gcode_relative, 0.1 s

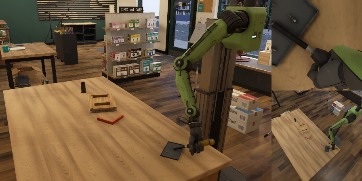R 246 -504 43, 70 -64 -32, 5 48 -87, 0, tips 35 65 102, 20 39 66, 5 38 66, -10 35 60. Base. Camera 970 -1279 750, -81 47 -34, 50 87 1

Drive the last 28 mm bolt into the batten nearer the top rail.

G91 G1 X-2.1 Y-1.9 Z0.5 A0.8 B0.0 C-0.5 S0.0
